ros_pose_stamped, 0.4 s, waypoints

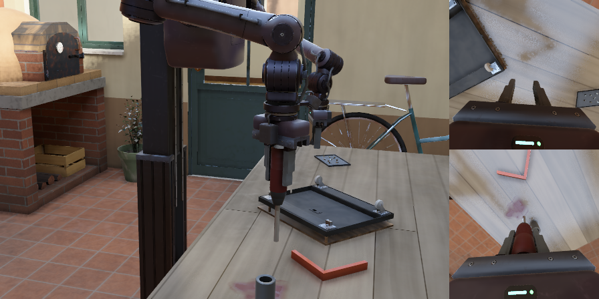R 358 -528 1037, 0 0 -100, 85 -53 0, 35. L 353 240 920, 0 0 -100, -26 97 0, 38. Base. Camera 528 -1539 1367, -26 93 -26, 96 27 1
right_pose: {position: {x: 0.3581, y: -0.5281, z: 1.0371}, orientation: {x: -0.875, y: -0.483, z: -0.001, w: 0.001}}
right_gripper: {position: 0.0355}
left_pose: {position: {x: 0.3531, y: 0.2402, z: 0.9200}, orientation: {x: -0.132, y: 0.991, z: 0.000, w: 0.001}}
left_gripper: {position: 0.0378}
base: {forward: 0.0000, left: 0.0000, turn_left: 0.000}

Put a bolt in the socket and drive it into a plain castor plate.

right_pose: {position: {x: 0.3582, y: -0.5290, z: 1.0372}, orientation: {x: -0.876, y: -0.483, z: -0.001, w: 0.002}}
right_gripper: {position: 0.0004}
left_pose: {position: {x: 0.3532, y: 0.2392, z: 0.9202}, orientation: {x: -0.131, y: 0.991, z: -0.001, w: 0.001}}
base: {forward: 0.0007, left: 0.1095, turn_left: 0.003}
